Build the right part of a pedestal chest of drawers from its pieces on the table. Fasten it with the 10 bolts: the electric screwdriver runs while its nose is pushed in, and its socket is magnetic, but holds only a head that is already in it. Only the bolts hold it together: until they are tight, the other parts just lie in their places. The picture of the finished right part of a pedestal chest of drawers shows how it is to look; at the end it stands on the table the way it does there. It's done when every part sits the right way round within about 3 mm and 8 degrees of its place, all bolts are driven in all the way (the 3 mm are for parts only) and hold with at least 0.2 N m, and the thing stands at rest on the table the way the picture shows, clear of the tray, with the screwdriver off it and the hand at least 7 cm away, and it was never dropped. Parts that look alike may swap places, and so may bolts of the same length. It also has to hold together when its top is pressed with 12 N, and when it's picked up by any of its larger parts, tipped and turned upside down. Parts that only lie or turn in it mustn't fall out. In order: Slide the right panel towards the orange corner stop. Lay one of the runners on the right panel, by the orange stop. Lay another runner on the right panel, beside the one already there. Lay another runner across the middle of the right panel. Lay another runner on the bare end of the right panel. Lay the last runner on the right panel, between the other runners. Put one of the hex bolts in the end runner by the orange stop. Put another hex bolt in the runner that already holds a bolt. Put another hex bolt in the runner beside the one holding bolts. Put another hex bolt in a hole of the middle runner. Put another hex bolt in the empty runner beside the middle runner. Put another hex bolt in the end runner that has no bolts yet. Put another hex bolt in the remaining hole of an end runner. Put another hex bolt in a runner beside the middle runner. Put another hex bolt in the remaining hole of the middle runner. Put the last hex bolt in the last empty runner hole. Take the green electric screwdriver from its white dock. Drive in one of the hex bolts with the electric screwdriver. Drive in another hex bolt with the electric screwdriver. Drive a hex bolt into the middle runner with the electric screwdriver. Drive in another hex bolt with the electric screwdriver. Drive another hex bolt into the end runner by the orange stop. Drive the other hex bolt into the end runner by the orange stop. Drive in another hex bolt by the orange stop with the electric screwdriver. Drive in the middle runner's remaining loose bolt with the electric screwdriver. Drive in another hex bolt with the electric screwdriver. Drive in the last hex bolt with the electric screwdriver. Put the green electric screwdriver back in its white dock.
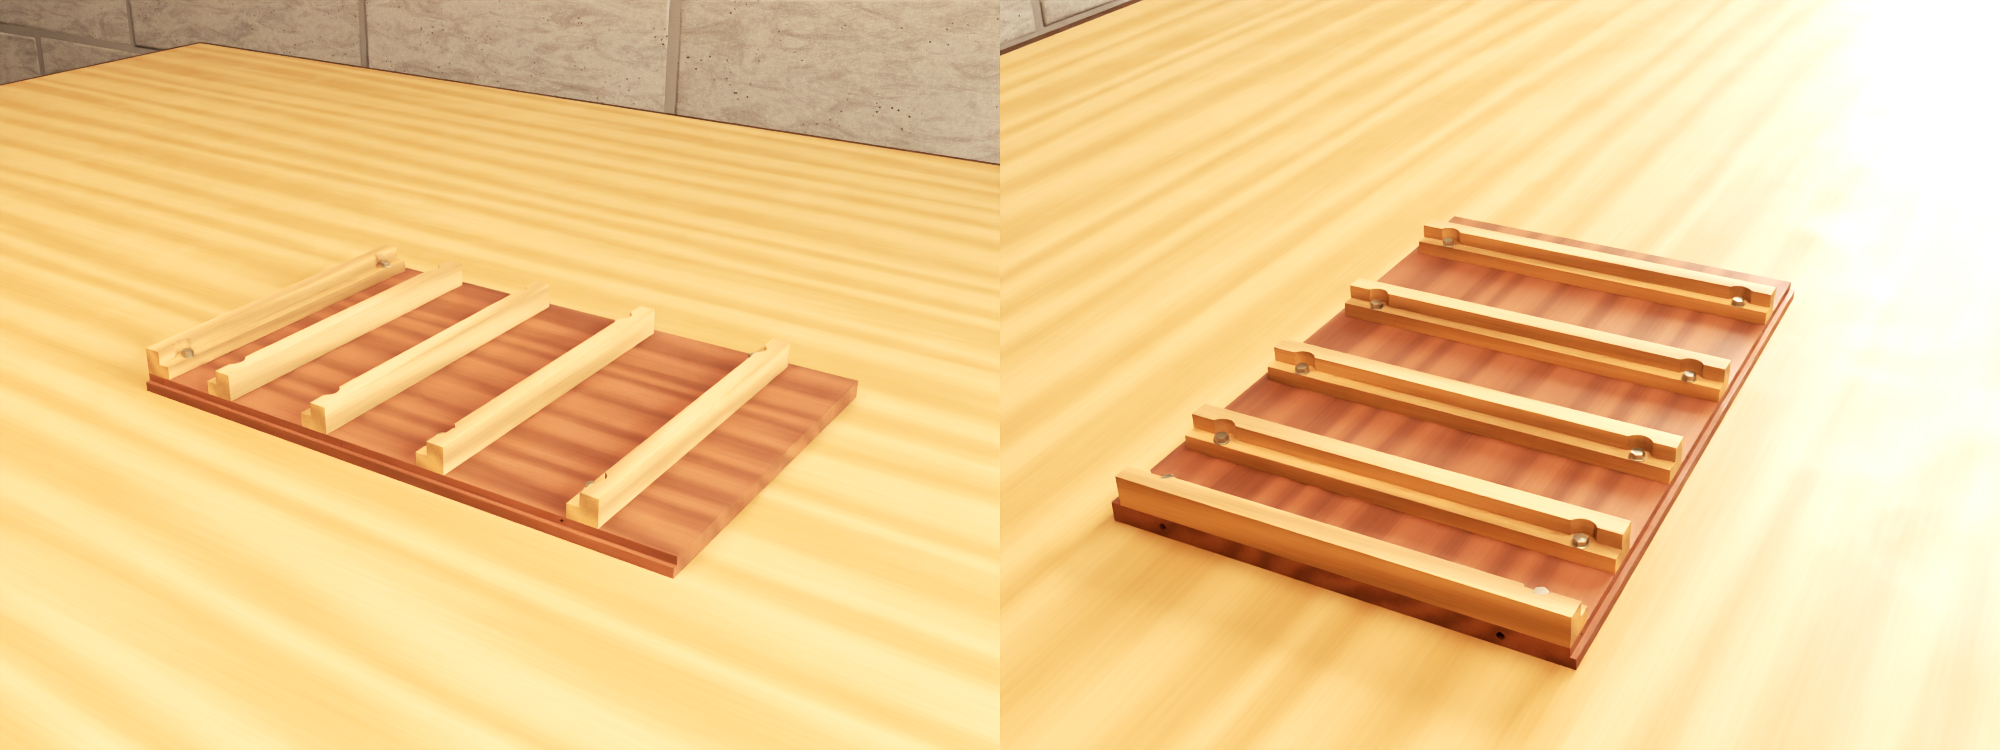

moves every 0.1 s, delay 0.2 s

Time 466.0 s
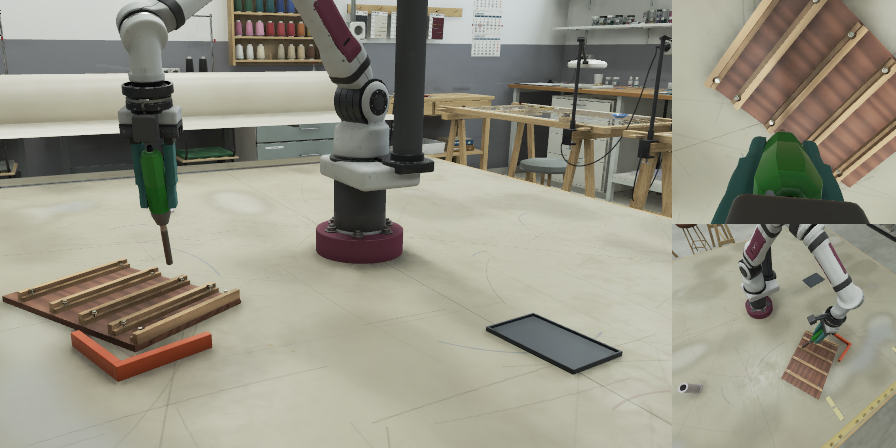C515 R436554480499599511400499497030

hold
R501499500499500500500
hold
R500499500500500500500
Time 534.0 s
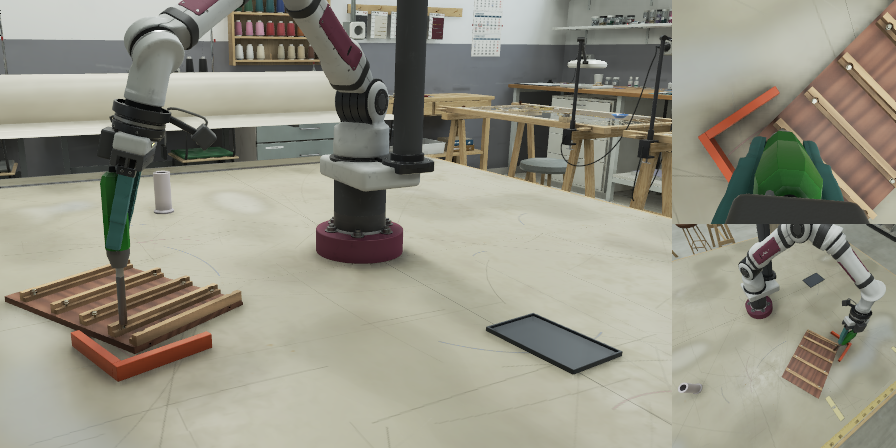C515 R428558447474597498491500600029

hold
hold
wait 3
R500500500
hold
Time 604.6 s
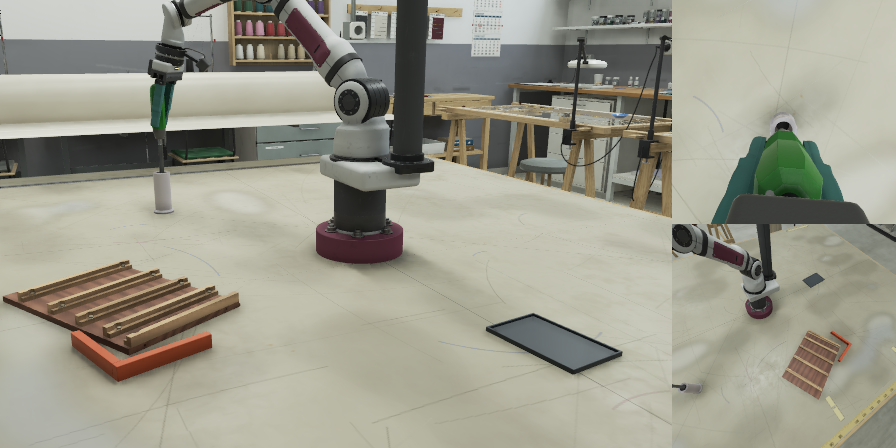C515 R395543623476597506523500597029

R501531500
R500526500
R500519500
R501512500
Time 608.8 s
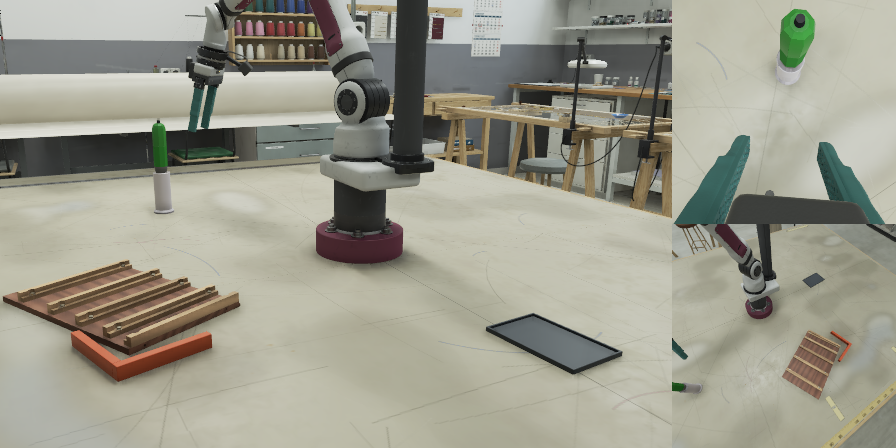C515 R420541617475597506523500597056

hold
hold
hold
hold
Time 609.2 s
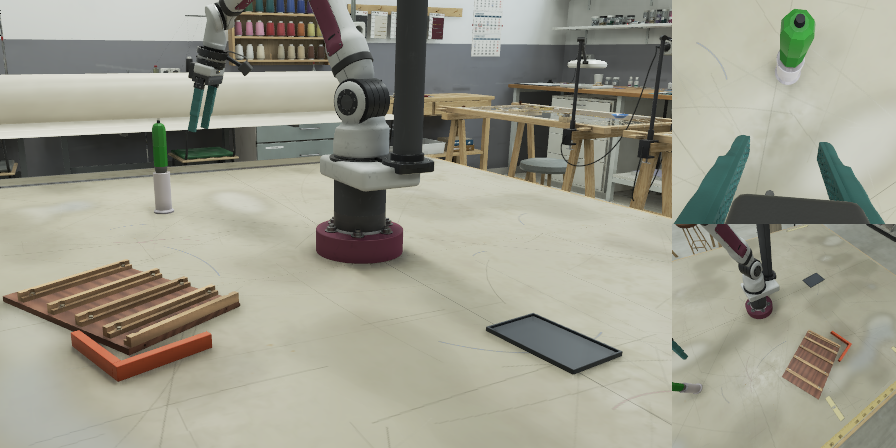C515 R420541617475597506523500597056

done
